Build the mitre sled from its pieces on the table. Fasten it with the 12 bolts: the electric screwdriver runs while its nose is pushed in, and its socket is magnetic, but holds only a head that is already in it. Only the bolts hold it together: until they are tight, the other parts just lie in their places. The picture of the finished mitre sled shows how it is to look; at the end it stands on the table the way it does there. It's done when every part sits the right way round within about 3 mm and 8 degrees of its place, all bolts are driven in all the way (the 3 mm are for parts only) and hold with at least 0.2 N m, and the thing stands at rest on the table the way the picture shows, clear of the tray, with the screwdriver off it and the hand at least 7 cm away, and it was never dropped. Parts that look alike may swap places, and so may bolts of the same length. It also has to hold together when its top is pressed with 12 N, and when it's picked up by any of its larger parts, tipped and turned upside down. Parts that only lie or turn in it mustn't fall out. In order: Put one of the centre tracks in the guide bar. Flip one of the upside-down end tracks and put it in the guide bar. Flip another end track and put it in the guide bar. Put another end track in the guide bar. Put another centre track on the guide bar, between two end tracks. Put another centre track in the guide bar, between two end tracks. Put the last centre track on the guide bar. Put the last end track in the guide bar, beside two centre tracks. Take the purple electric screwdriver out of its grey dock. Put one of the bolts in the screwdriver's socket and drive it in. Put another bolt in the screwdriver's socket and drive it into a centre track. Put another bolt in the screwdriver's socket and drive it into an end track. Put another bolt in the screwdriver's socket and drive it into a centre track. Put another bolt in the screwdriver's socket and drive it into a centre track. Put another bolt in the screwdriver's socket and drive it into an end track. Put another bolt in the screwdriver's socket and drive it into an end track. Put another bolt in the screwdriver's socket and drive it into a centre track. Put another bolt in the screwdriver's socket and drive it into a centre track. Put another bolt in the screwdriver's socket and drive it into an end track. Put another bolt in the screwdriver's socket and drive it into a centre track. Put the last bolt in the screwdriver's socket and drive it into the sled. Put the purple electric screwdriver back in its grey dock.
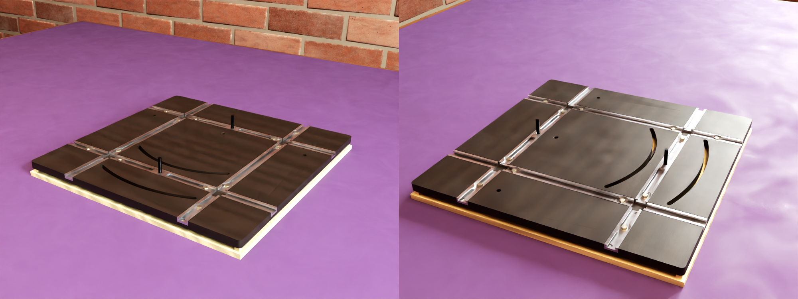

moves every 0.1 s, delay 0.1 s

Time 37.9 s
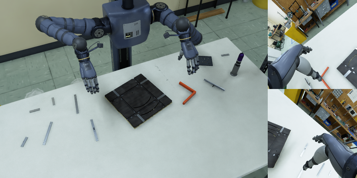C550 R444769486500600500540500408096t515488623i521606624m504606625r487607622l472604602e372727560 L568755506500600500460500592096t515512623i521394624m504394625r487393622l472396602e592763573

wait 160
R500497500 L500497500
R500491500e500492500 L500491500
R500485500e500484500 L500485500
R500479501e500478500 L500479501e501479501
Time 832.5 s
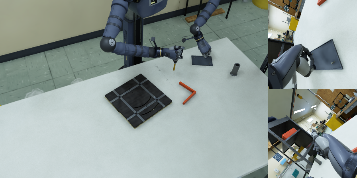C550 R578773565591487541538481409000t554600578i522534562m505530559r488527553l473539571e461751544 L627832606541591508478501597000t518460606i519447608m507456568r490458560l479460554e647751683

L498500501500518494500e504492505
L498500501500518494500
L497500501500518494500
L497500501499517494500
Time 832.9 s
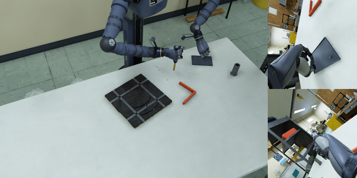C550 R578773565591487541538481409000t554600578i522534562m505530559r488527553l473539571e461751544 L627832606550586496505502600000t518460606i520447608m507456568r490458560l479460554e648748686

L498500502499517494500
L499500502499518494500
L498501501499518495500e502492507
L499501501498518495500
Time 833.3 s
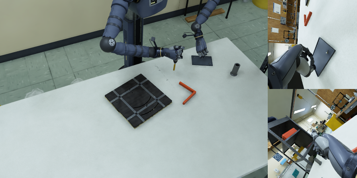C550 R578773565591487541538481409000t554600578i522534562m505530559r488527553l473539571e461751544 L626832606555581481531501595000t518460606i520447608m507456568r490458560l479460554e649746690

L499501501497518495500
R502500500501500501500 L498502502496518495500
R510501500505500500500 L499501502496518495500
R519502500509499500500 L500501501496518496500
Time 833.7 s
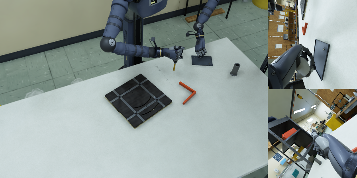C550 R579774564591487540538483409000t554600578i522534562m505530559r488527553l473539571e463751544 L625833606553576462556502583000t518460606i520447608m507456568r490458560l479460554e649745695

R530504500514499500500e528509497 L500502501496518496500
R538506500517499500500 L500502500496518495500
R541507503517499501500 L499501500495517496500e496508515
R540508506516499501500 L499501500495516497500
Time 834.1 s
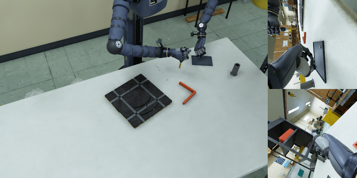C550 R593776564590477538540502408000t554600578i522534562m505530559r488527553l473539571e477757544 L625833605546569444576501565000t518460606i520447608m507456568r490458560l479460554e648747701

R532506507512499500500 L500501501496513497500e490516521
R521504506507500501500 L500501502498509498500
R514502504504500501500 L500501501499506499500
R512503503504500501500 L500501499498505499500e504494493
